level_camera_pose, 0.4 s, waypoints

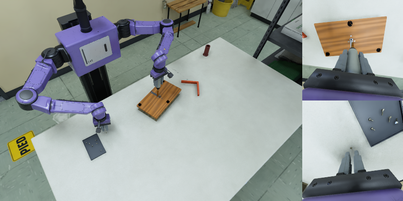R -286 1057 587, 0 100 0, -98 0 -20, 13. L 50 903 830, 0 100 0, -80 0 -60, 32. Base. Camera 1088, 0 79 61, 100 0 0
R429764397500600500402500480013 L513726458500600500420500440032 B500500500

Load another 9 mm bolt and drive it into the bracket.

R429765396500600500404500473013 L513727457500600500420500440000
